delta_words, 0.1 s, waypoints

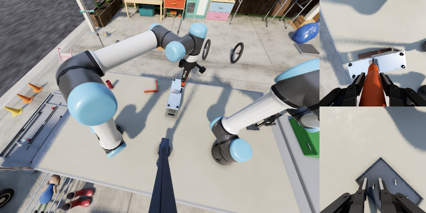R 779 802 291, -32 90 -31, -70 0 72, 22. L 166 519 502, 1 100 0, -43 1 -90, 42. Camera 846, 0 87 49, 100 0 0

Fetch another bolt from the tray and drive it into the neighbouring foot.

R away 1 tipaway 0 L left 2 up 23 near 11 tipaway 0 close 10
